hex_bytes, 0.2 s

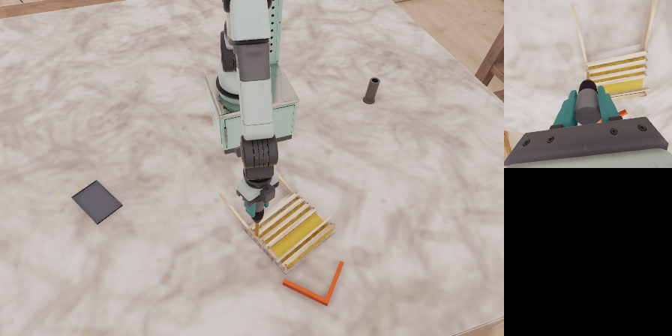R 14 817 523, 0 100 1, 77 0 64, 36. Camera 1010, 0 78 62, 100 0 0

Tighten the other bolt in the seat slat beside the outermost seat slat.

8057DF85A800800800FF6
